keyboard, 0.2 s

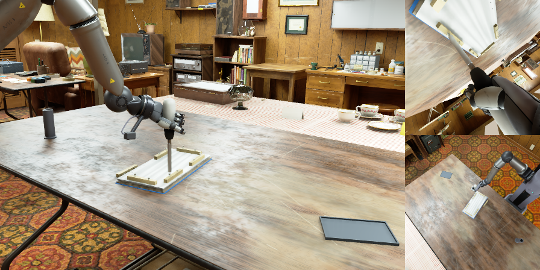R -34 264 1006, 97 20 -16, 7 39 92, 0, tips 31 55 86, 16 30 60, 5 28 61, -8 28 59. Base. Camera 438, 0 27 96, 100 -1 0

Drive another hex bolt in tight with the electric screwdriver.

> f1
